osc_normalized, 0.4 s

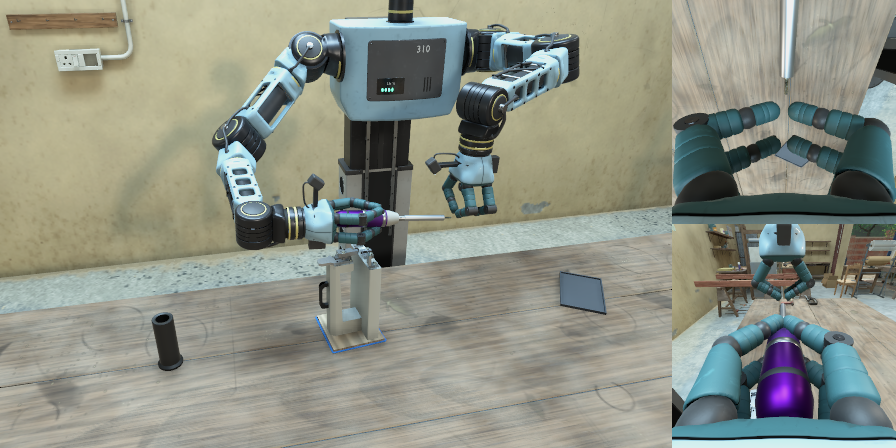R 520 -193 281, 2 100 -4, 100 -2 0, 0, tips 20 -7 130, 19 5 131, -19 7 128, -19 -8 129. L 522 -13 265, 0 -2 -100, -100 -1 0, 6, tips 19 11 109, 19 -11 109, -19 -11 108, -19 11 109. Base. Camera 1326 -447 709, -87 19 -46, 22 98 0

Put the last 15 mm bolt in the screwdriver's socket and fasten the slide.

[-0.026, -0.037, 0.113, -0.431, -0.004, -0.009, 1.00, 0.000, 0.000, 0.000, 0.000, 0.000, 0.000, 0.000, 0.000, 0.000, 0.000, 0.000, 0.000, 0.000, 0.000, 0.000, 0.000, 0.000, 0.000, 0.90, 0.000, 0.000, 0.000, 0.000, 0.000, 0.000, 0.000, 0.000, 0.000, 0.000, 0.000, 0.000, 0.000, 0.000, 0.000]
